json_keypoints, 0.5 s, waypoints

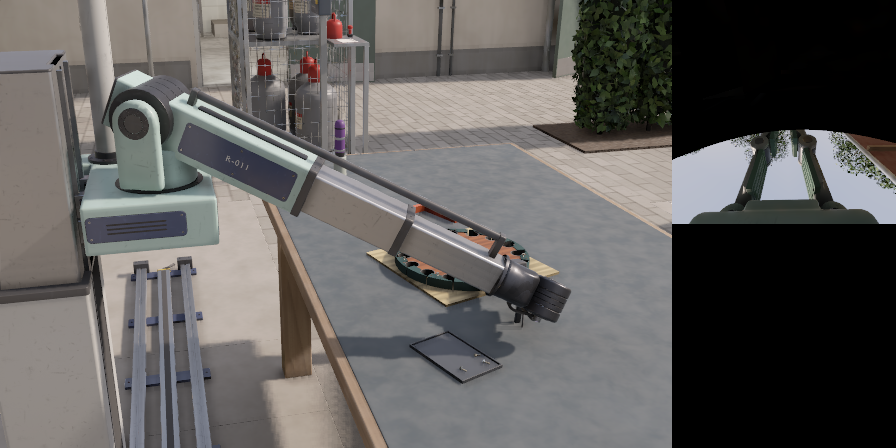R 724 -42 49, -4 98 -20, -100 -3 2, 13. Base. Camera 83 -1375 728, 21 91 -37, 97 -22 -1
{"arm": {"points": [728.3, -159.3, 73.3, 740.5, -41.4, 48.5, 707.3, -42.5, 49.3]}, "base": [0.0, 0.0, 0.000]}

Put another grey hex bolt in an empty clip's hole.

{"arm": {"points": [738.0, -175.5, 170.4, 754.5, -73.6, 107.0, 724.3, -81.2, 95.6]}, "base": [0.0, 0.2, 0.000]}
